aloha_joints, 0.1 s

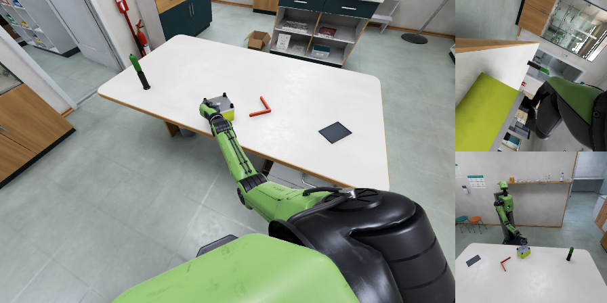R joints 28 0 65 -11 -83, 752 -206 881, 78 -60 -18, 61 79 0, 0, tips 17 40 106, 20 51 108, 6 43 73, -10 40 65. Torso joints 691. Base. Head -22 56. Camera 116 -27 1435, 52 -21 -83, -38 -93 0
[0.484, 0.006, 1.132, -0.189, -1.451, 0.00, 0.017, 0.040, 0.106, 0.020, 0.051, 0.108, 0.006, 0.043, 0.073, -0.010, 0.040, 0.065, 0.691, 0.000, 0.000, 0.000, -0.385, 0.977]

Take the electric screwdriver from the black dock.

[0.478, 0.003, 1.142, -0.192, -1.453, 0.00, 0.018, 0.041, 0.105, 0.020, 0.050, 0.107, 0.006, 0.043, 0.071, -0.010, 0.040, 0.063, 0.691, 0.000, 0.000, 0.000, -0.385, 0.975]
